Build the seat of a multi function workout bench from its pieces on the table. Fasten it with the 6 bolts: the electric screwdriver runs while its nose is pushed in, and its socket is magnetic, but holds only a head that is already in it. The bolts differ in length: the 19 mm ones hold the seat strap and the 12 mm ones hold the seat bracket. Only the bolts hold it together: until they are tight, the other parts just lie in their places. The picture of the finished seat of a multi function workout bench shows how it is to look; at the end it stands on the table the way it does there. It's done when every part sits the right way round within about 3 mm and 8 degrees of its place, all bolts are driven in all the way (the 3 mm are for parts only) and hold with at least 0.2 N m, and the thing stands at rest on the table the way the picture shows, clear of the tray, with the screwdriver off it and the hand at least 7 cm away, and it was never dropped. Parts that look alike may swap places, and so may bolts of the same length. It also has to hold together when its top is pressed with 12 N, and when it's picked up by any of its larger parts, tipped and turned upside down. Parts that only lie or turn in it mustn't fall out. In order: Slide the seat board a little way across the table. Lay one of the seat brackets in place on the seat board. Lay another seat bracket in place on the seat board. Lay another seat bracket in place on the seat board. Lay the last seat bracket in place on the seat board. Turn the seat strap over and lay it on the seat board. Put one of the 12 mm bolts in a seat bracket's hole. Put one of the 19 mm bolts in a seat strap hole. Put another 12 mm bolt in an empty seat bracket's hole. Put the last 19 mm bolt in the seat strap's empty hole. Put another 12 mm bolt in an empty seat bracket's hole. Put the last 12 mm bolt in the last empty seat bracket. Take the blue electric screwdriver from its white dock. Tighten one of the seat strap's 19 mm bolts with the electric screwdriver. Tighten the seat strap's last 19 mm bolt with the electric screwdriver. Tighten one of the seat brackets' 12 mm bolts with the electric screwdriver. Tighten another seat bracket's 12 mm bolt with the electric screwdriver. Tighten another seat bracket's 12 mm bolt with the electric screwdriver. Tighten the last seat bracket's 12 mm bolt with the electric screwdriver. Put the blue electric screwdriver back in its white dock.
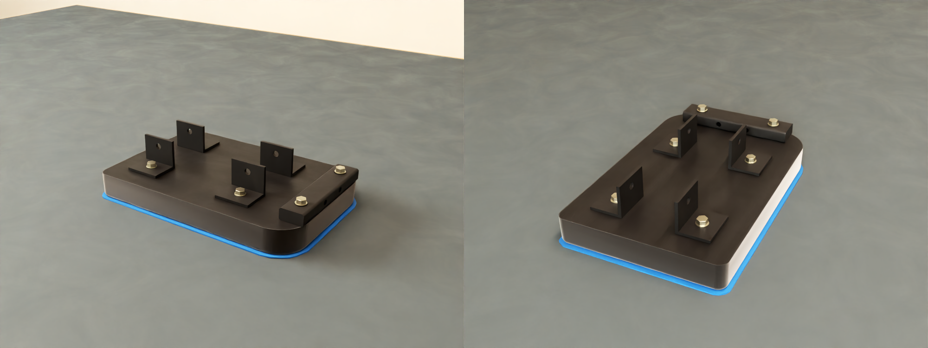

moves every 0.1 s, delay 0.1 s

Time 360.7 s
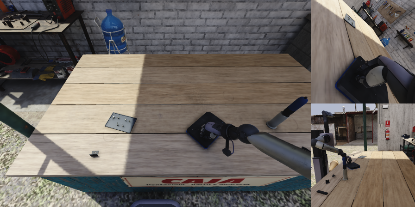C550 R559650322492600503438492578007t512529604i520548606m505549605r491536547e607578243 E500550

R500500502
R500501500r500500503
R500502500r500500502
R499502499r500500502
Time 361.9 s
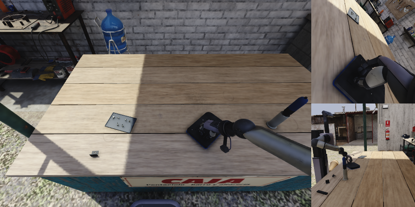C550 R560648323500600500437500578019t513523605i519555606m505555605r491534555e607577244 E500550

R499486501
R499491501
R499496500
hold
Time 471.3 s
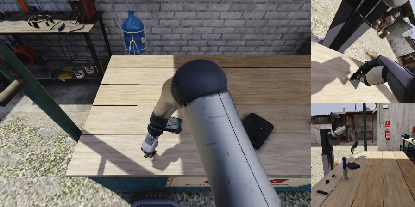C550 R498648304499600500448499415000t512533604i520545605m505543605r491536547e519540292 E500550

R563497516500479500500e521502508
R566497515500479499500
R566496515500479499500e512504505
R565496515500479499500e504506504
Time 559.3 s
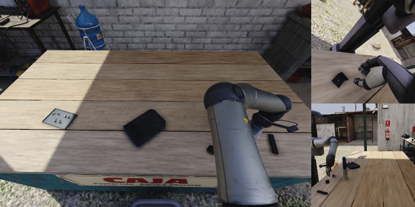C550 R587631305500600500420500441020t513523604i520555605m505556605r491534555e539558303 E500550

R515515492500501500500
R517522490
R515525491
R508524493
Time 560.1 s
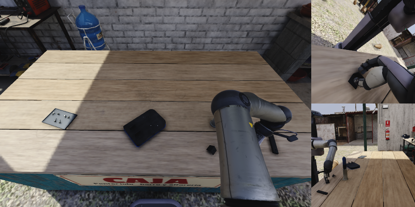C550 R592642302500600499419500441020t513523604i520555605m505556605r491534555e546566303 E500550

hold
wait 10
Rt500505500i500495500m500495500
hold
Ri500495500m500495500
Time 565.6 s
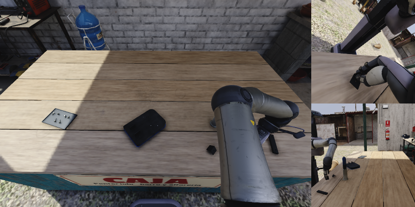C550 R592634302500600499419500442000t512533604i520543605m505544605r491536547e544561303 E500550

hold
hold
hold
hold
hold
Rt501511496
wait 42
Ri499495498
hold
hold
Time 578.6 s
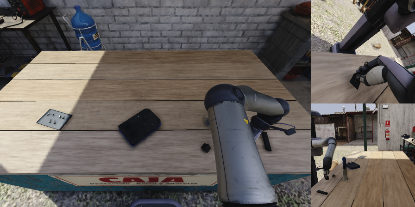C550 R590636308500600500420500440000t513533604i520543606m505544605r491536547e543562306 E500550

hold
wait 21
R497498500500501500500
R489495503500505500500
R478491507500510500500
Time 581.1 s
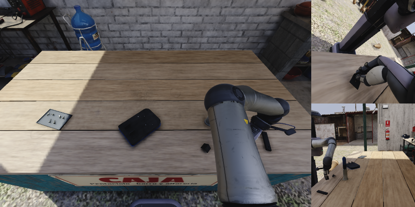C550 R590636308500600500420500440000t513533604i520543606m505544605r491536547e542562306 E500550

R464486512500516500500e480480496
R453484515500521501500e480467492
R445484516499524501500e479460488
R441485516499526501500e480456484
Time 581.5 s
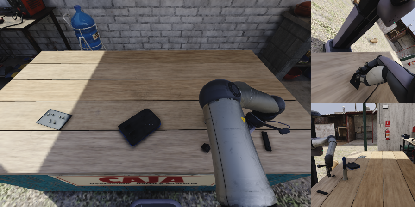C550 R580633311500600500412500453000t513533604i520543606m505544605r491536547e537556305 E500550

R439487517499526501500e483455481
R439490517500527502500e487455479
R440492518500527502500e493457477
R442495517500527502500e497461477
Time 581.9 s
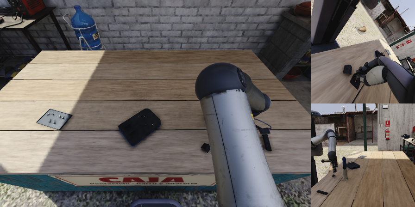C550 R559628318499600499401499484000t513533604i520543606m505544605r491536547e531538297 E500550

R445497516500524501500e500466478
R449499515500522501500e502472481
R450498516500522501500e500477482
R449498517500523501500e497481483
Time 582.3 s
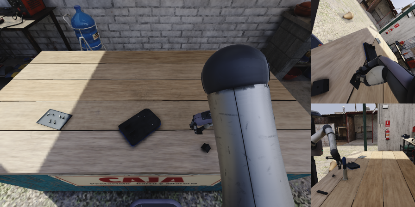C550 R543628323498600500400498509000t513533604i520543606m505544605r491536547e530530292 E500550

R444497517500524501500e500481483
R440498517501525501500e500483484
R438498518501526502500e502485486
R438499519501527502500e495491490
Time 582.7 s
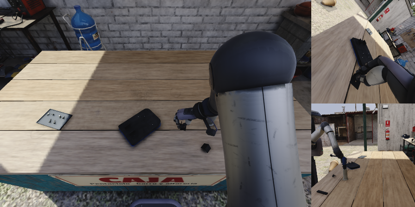C550 R523628329497600501408497538000t513533604i520543606m505544605r491536547e530523285 E500550

R438501520501527502500e494497495
R439504520501527501500e489502499
R444506517501525501500e484506501
R451507513500522501500e477508501
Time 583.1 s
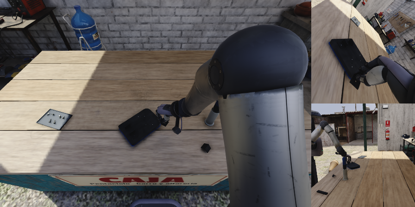C550 R503628336496600503424495565000t513533604i520543606m505544605r491536547e527523284 E500550

R463509509500517501500e475510502
R473511506501512500500e476511503
R484513504501507500500
R491513502
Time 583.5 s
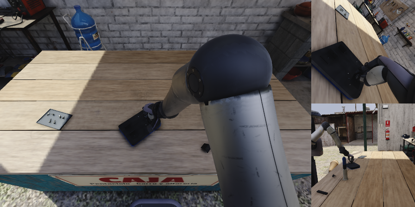C550 R491632339496600504438494578000t513533604i520543606m505544605r491536547e520526285 E500550

R496511501e496509506
R499509500
R500507500
Re504504505
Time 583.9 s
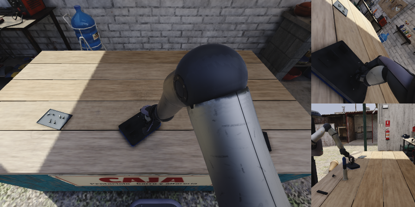C550 R490635340496600504439494579000t513533604i520543606m505544605r491536547e519528286 E500550

R500503499
hold
hold
Rt502511496
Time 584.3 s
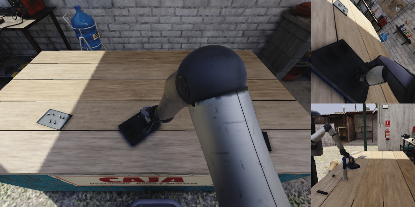C550 R490637340496600504439494579000t513533604i520543606m505544605r491536547e519529288 E500550

hold
hold
hold
hold
hold
hold
hold
hold
hold
hold
hold
hold
hold
hold
hold
hold
hold
hold
hold
hold
hold
hold
hold
hold
hold
hold
hold
hold
hold
hold
hold
hold
hold
hold
hold
hold
hold
hold
Rt501510496
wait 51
Rm500494497
hold
hold
Rm499495497
hold
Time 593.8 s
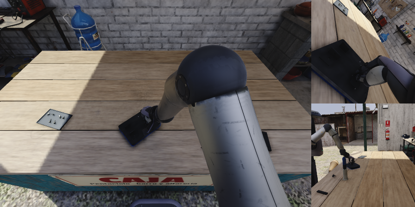C550 R490637340496600504439494579000t513533604i520543606m506543605r491536547e519529288 E500550

hold
hold
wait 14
Rt502511497
hold
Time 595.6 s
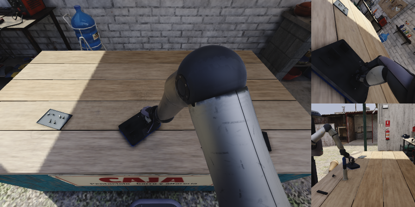C550 R490637340496600504439494579000t513533604i520543606m505543605r491536547e519529288 E500550

hold
hold
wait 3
Rm499495498
hold
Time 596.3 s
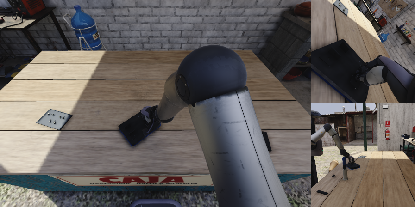C550 R490637340496600504439494579000t513533604i520543606m505543605r491536547e519529288 E500550

hold
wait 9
Rt501511496
hold
hold
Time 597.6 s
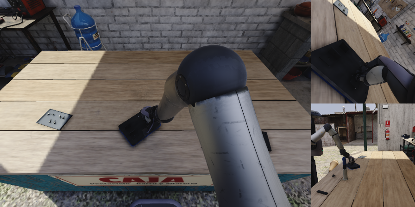C550 R490637340496600504439494579000t513533604i520543606m505544605r491536547e519529288 E500550

hold
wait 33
Re510500504
Re520500507
Re527501510
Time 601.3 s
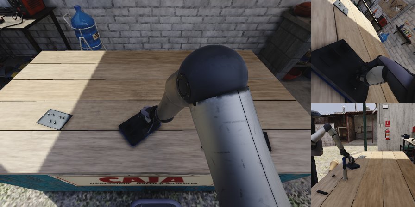C550 R490637340496600505439494579000t513533604i520543606m505544605r491536547e522529289 E500550

Re527502509
Re526503509
Re520503507
R499501499500499498500
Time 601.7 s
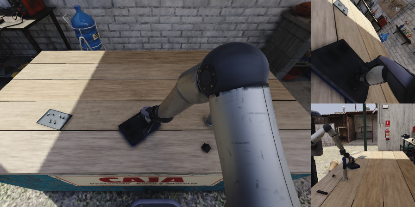C550 R490637340496600504439494579000t513533604i520543606m505544605r491536547e530530291 E500550

R499503499501499496500
R498505499501498494500t501511496
R498505499502498495500
R498504499501499496500
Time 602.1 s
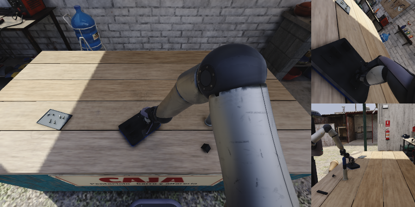C550 R489638339501600505437496578000t513533604i520543606m505544605r491536547e527530291 E500550

hold
R500501499
hold
R501501500
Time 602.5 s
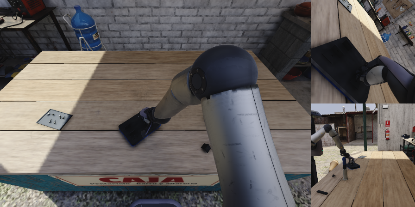C550 R490639340502600506437497578000t512533604i520543606m505544605r491536547e525531291 E500550

R501501501
hold
R500501501
R499501501
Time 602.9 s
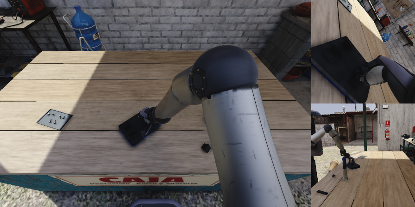C550 R490639340502600506437497578000t512533604i520543606m505544606r491536547e525531291 E500550

R498501500
R497500499
hold
R499499498
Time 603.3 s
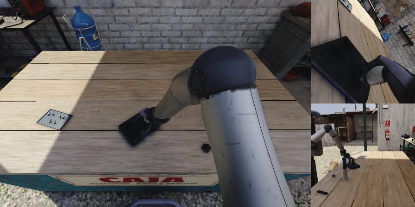C550 R489639340502600506437497578000t512533604i520543606m505544606r491536547e525531291 E500550

R500499498
R502499498
R502499499
R502499501500499501500
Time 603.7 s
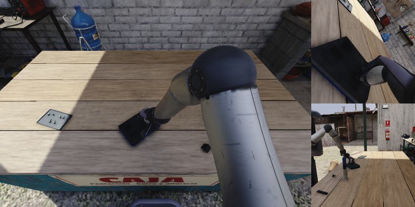C550 R490639339502600506437497578000t512533604i520543606m505544606r491536547e525531291 E500550

R502500502500499502500
R500500503
R499500502500499502500
R498500501500499502500m500495497
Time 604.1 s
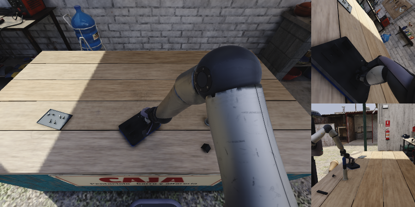C550 R490639340500600506436496577000t513533604i520543606m505544606r491536547e528531292 E500550

R498500500500499503500
R499500498500499503500
R500501497
R501501496500499502500
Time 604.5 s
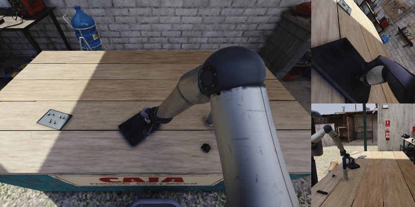C550 R489639340497600506436494576000t512533604i520543606m505544605r491536547e530532293 E500550

R503500497500499502500
R503500499500499502500t501510496
R503501501500499502500
R502501502500499502500i498493497
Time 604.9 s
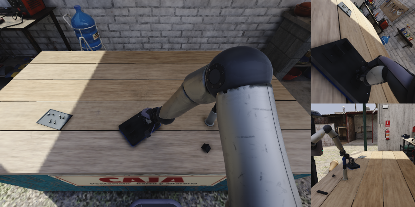C550 R490639340495600506435492576000t513534604i520544606m505544605r491536547e534533294 E500550

R501501503500499503500
R500500502
R499500501500499502500
R499500500500499502500
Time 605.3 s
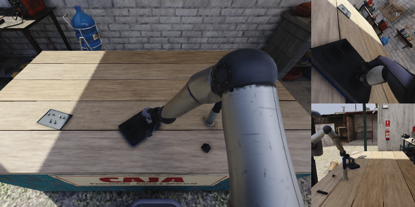C550 R490641338492600506434491575000t513533604i520543606m505544605r491536547e536535294 E500550

R499500499
R500500499
hold
hold
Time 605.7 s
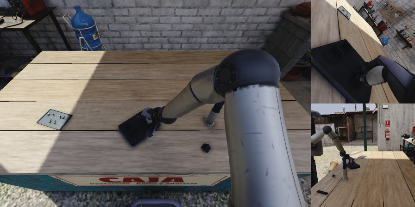C550 R490640340491599505434490574000t513533604i520543606m505544605r491536547e538534296 E500550

hold
hold
hold
hold
hold
hold
hold
hold
hold
hold
hold
hold
hold
hold
hold
hold
hold
hold
hold
hold
Rt502510497
hold
hold
Rt501510496
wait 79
Rt502509497
hold
hold
hold
hold
hold
hold
hold
hold
hold
hold
hold
hold
hold
hold
Rt501509497
hold
hold
hold
hold
hold
hold
hold
hold
hold
hold
hold
hold
hold
hold
hold
hold
hold
hold
hold
hold
hold
hold
hold
hold
hold
hold
hold
hold
hold
hold
hold
hold
hold
hold
hold
hold
hold
hold
hold
hold
hold
hold
hold
hold
hold
hold
hold
hold
hold
hold
hold
hold
hold
R499500499502501500500
R499500498505503499500
R499500498505504500500
R499499499503504502500
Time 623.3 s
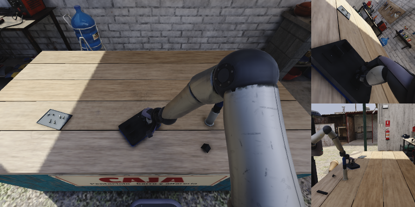C550 R490640340491599508435488575000t513533604i520543606m505544605r491536547e534533295 E500550

R500499500501501503500i499494498
R500500500500497504500
R501500500500499504500
R501500500500503504500i498495498
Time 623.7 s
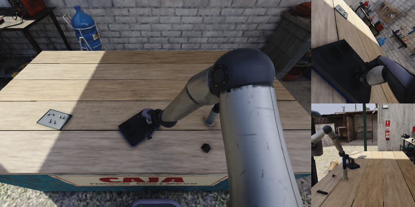C550 R490639340489599510437485576000t513533604i521543606m505544605r491536547e536534295 E500550

R501500499500501504500
R500500499500496503500
R500500499500498503500
R500500500500504504500i498494498
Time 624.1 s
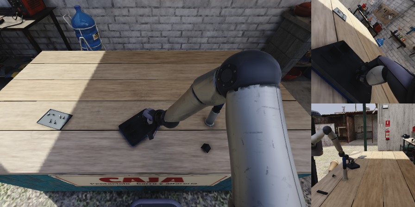C550 R490640340484598510436482575000t513533604i520543606m505544605r491536547e542536297 E500550

R500500499500505504500
R500500500500501503500
R500500500500497502500
hold
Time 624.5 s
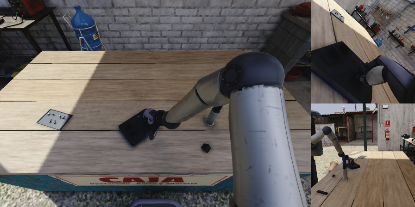C550 R490639340480597510439480577000t512533604i520543606m505544605r491536547e543537297 E500550

R500500500
hold
Ri499494497
hold
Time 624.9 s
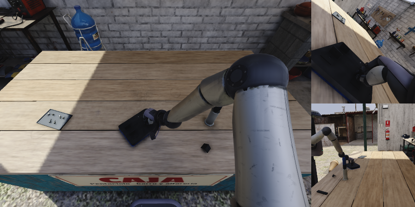C550 R490639340479597510438479576000t513533604i520543606m505543605r491536547e544537297 E500550

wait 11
Rt501510497
hold
hold
Ri498494498
hold
hold
hold
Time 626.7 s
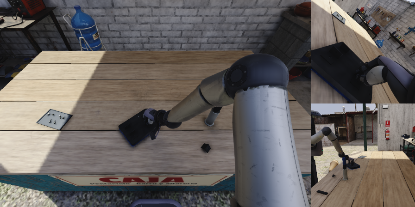C550 R490639340479597510438479576000t513533604i520543606m505544605r491536547e544537297 E500550

hold
hold
hold
Rm499496498
hold
hold
Rm500496498
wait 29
Rt501510496
hold
hold
hold
Rm500496499
hold
hold
Ri498493497m500496498
hold
hold
hold
hold
hold
hold
hold
hold
hold
Ri499494498
hold
hold
hold
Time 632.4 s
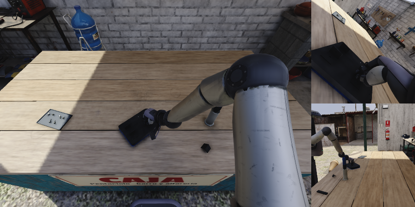C550 R490640340479597510438479576000t513533604i521543606m506544606r491536547e544537297 E500550

hold
hold
hold
hold
hold
Rt501509497
hold
hold
hold
hold
Rm499495498
hold
hold
hold
hold
Rm500496497
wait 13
Ri498493497
hold
hold
hold
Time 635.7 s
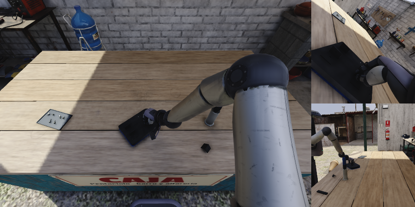C550 R490640340479597510438479576000t513533604i521543605m505544605r491536547e544537297 E500550

hold
hold
hold
Rt502510497
Rm499496498
hold
hold
hold
Ri497493497
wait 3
Rt501510496
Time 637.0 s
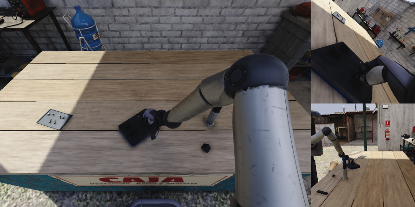C550 R490640340479597510438479576000t513533604i520543605m505544605r491536547e544537297 E500550

hold
hold
Rm500496499
hold
hold
Rm500496498
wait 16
Rt501509497
hold
hold
hold
hold
hold
hold
hold
hold
hold
hold
hold
Rm500496497
hold
hold
hold
hold
hold
hold
hold
hold
hold
hold
hold
Rm499496498
Rt500506498i498496498m500498499
R500499500t500501500i500499500m500499500
R500498500499500498500t500499500i500501500m500501500
R500498501497500493500t500497500i500502500m500502500
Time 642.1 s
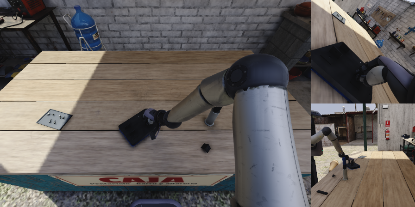C550 R490639340480597509438480576000t513532604i521544606m505545605r491536547e544537297 E500550

R499498502494500487500t500496500i500505500m500504500
R499499502492500483500t500495500i501507500m500506500r500499501
R498499501492500484500t500497500i500506500r500499504
R499499501495500489500t500499500r500498505
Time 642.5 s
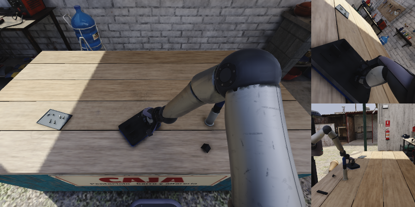C550 R490639340493600503436493576009t513528604i521550606m505549605r491535548e538534295 E500550

Rr500499505
R500502500r500500504
R500503500r500500503
R499504499
